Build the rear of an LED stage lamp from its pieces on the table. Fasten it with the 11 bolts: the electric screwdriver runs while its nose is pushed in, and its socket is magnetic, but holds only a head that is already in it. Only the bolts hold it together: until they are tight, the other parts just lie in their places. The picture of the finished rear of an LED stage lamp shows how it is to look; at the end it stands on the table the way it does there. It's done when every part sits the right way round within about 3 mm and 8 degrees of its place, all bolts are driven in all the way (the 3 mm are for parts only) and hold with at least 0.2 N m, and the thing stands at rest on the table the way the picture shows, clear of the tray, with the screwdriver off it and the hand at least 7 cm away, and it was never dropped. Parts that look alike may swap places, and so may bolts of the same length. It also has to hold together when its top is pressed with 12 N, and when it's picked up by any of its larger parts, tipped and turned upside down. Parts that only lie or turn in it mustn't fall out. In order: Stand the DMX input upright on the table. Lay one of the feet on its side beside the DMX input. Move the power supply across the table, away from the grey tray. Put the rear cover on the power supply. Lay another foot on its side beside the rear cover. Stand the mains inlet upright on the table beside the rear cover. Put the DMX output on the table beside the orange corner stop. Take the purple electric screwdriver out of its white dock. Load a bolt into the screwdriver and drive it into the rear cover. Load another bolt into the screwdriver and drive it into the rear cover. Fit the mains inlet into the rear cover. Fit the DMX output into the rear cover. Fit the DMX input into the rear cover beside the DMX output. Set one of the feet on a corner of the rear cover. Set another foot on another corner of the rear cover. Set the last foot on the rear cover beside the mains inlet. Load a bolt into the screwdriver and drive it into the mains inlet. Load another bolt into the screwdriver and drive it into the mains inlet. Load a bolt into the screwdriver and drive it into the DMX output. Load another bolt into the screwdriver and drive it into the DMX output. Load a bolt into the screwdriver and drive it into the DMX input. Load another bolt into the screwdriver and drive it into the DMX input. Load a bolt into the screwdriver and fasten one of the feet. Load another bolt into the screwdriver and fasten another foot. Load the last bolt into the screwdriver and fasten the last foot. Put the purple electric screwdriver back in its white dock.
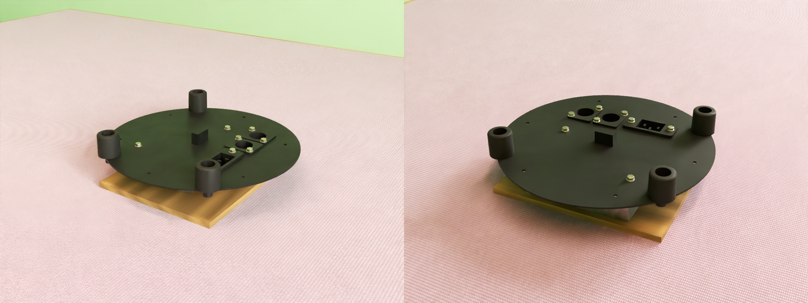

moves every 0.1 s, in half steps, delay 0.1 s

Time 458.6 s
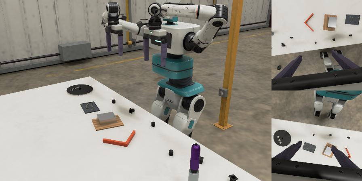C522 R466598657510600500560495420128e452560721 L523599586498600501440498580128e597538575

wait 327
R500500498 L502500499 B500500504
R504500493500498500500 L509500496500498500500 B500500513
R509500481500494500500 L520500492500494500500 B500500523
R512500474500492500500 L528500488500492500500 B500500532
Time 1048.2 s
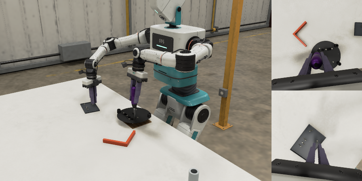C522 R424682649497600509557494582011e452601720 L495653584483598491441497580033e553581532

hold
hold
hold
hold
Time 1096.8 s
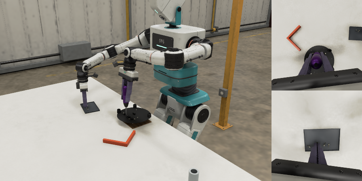C522 R415684649508600496526494404002e454612709 L483654590484598491440498580033e542581539

R551476485470534489500
R569484479459546480500
R576488475455550475500
R580490474456552469500
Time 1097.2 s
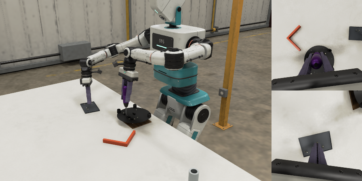C522 R431679645514593466492467406002e459615726 L483654590484598491440498580033e542581539

R578490475457550465500 L500508502
R578488473456546461500 L500496502
R578484473457544455500 L499480504
R579482478460542452500 L498466516
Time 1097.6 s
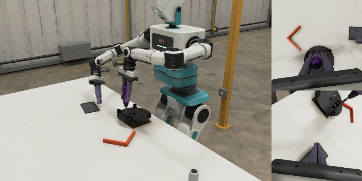C522 R447677640519575436454449427002e469617743 L483653590484598491440498580033e542580539

R581482480461538450500 L497450532
R578482482459532447500 L491456555
R574484483462528444500e558534532 L482466574
R574484485465524440500 L481470582
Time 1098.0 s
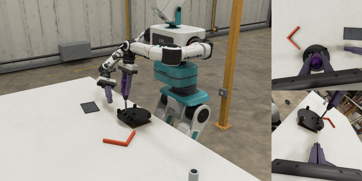C522 R465673635522543413419459459002e480621753 L481644600484598491440497580033e534575546

R573482486465520440500 L483470582
R562482488469514448500 L483468582
R550484489475510459500 L482468584
R529490492485504476500 L485478572
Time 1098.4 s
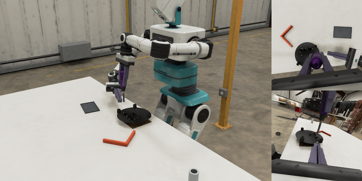C522 R480668631520509402402492479002e494632755 L477637621484598491440498580033e524571561

R511496498 L489492555501502502500
L495504532
L500512510
L502512500
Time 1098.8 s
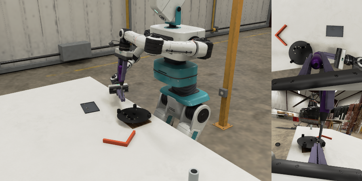C522 R481667631520506402402495480002e495633754 L476637629483598492441497581033e521571567

hold
hold
hold
L500498500
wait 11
L503500503
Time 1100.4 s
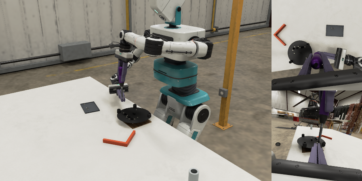C522 R481667631520506402402495480002e495633754 L476638629483598492441496581033e521572567

L507504504
L507506504
L505504503
L504502501
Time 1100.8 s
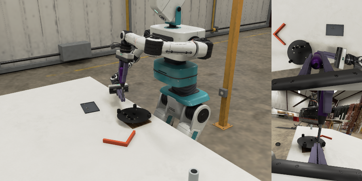C522 R481667631520506402402495480002e495633754 L477639629483598492441496581033e521572567

L502502500
hold
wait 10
L500504500
L501508502
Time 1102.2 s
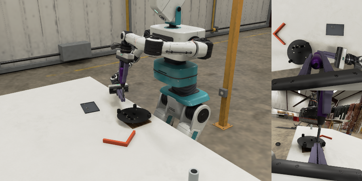C522 R481667631520506402402495480002e495633754 L477640629483598492441496581033e520572567

L502512500
L500512500
L500512500
L501512502
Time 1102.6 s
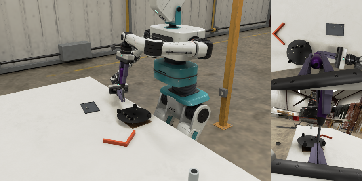C522 R481668631520507402402495480002e495633754 L477641629483598492441497581033e520573567

hold
hold
hold
hold
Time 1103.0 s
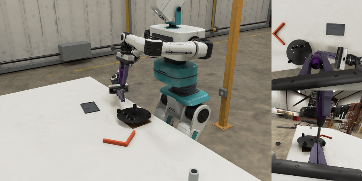C522 R481668631520507402402495480002e495633754 L477642630483598491441497581033e520573567

hold
hold
L500502500
L500498500
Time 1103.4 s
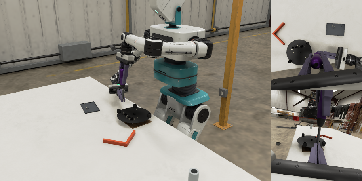C522 R481668631520507402402495480002e495633754 L477641630483598491441497580033e520573567

L500496500
L500496502
hold
hold
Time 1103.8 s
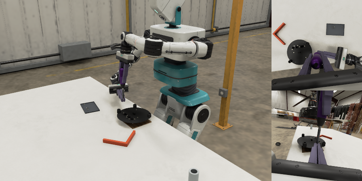C522 R481667631520506402402495479001e495633754 L477640629483598491441497581033e520573567

hold
hold
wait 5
R500500500500500500515
R500500500500500500511
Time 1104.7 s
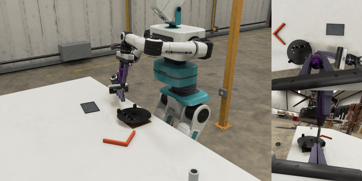C522 R481667631520506402402495479001e495633754 L477640630483598491441497581033e520573567

hold
hold
R500500502
R499502506
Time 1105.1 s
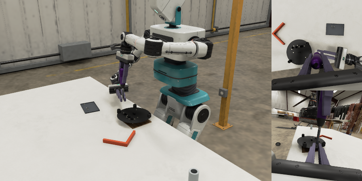C522 R481667631520506402402495479012e495633754 L477641630483598492441496581033e520573567

R497504512
R496506518
R493504519
R495502511
